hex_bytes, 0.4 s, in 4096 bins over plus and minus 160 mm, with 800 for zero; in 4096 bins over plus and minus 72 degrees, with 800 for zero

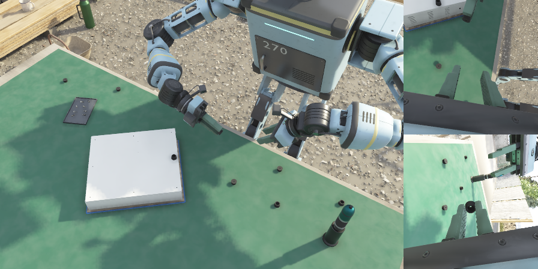R 52 900 795, 77 31 -56, 23 -95 -21, 17. L 200 868 740, -56 75 35, 51 -3 86, 36. Base. Camera 1819, 0 76 65, 100 0 0

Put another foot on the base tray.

77F6BA6509D87C982FFFF6678E37E58106277B2AB3800800800
